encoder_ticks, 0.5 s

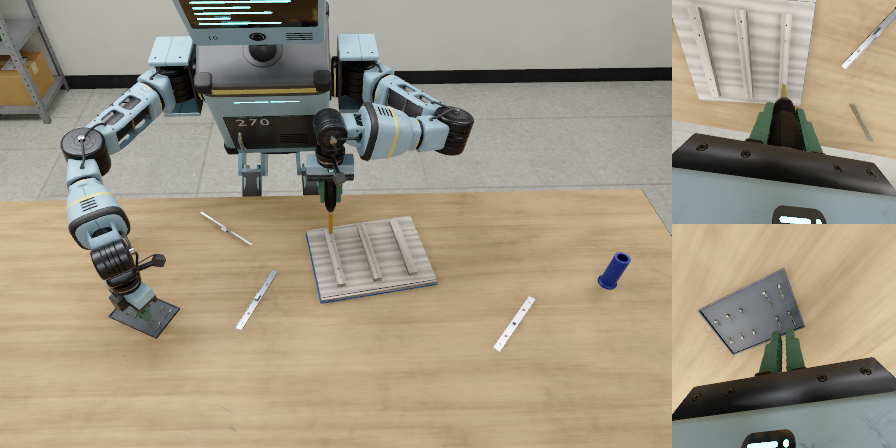R joints 117 35 -100 63 -84 78 -116, 641 -296 820, 0 5 -100, 60 80 4, 7. L joints 120 42 -76 123 97 -101 81, 411 159 970, 0 0 -100, -2 -100 0, 29. Torso joints 373. Base. Camera 1349 127 1871, -68 3 -73, 5 100 0
3377,2446,913,2759,1089,2932,726,7,3410,2523,1180,3446,3157,894,2973,29,373,0,0,2048

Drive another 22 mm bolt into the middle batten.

3365,2429,902,2718,1068,2926,669,9,3409,2523,1181,3446,3158,894,2974,0,373,0,0,2048
